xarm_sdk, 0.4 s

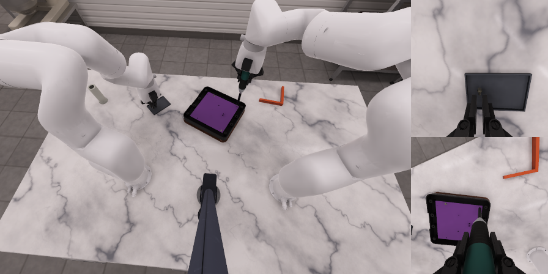R 467 -120 243, -1 1 -100, -34 -94 -1, 34. L 441 332 48, -5 6 -100, 69 -72 -7, 9. Camera -98 5 787, 44 4 -90, 8 -100 0
right.set_servo_cartesian([467.3, -119.7, 243.3, -179.7, 0.6, -20.2])
right.set_gripper_position(322)
left.set_servo_cartesian([441.3, 332.2, 47.6, -175.8, -0.3, 43.4])
left.set_gripper_position(85)

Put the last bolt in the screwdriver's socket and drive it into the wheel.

right.set_servo_cartesian([467.3, -119.6, 244.4, -179.8, 0.7, -20.1])
right.set_gripper_position(0)
left.set_servo_cartesian([434.4, 328.7, 50.5, -180.1, -0.1, 42.6])
left.set_gripper_position(90)
